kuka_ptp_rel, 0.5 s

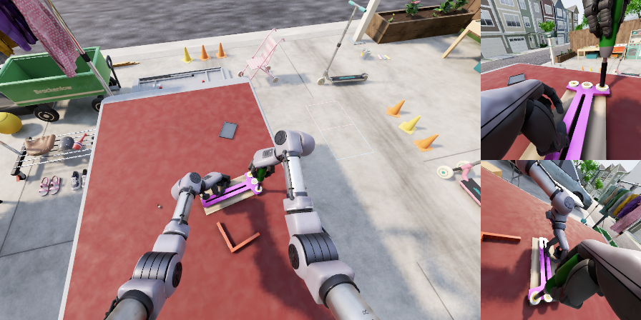R joints 41 -9 61 30 -95 -70, 599 -82 926, -4 1 -100, 15 99 1, 23, tips 15 27 124, 22 65 125, 5 65 126, -12 43 56, -28 40 51. L joints 33 -4 44 49 -51 -38, 603 65 781, -10 -50 -86, -90 40 -13, 5, tips 16 -32 108, 22 -61 110, 5 -44 74, -11 -40 66, -27 -38 60. Torso joints 528. Base. Head 0 58. Camera 229 0 1627, 53 0 -85, 0 -100 0

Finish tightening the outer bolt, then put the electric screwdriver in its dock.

R: PTP_REL {A1 -0.17, A2 0.09, A3 -1.13, A4 0.02, A5 1.08, A6 -0.70}
R: GRIP(8.2)
R: SET_thumb({thumb_x -1.0, thumb_y 0.3, thumb_z -0.1})
L: PTP_REL {A1 -0.04, A2 0.01, A3 0.06, A4 0.00, A5 -0.03, A6 0.01}
L: GRIP(5.9)
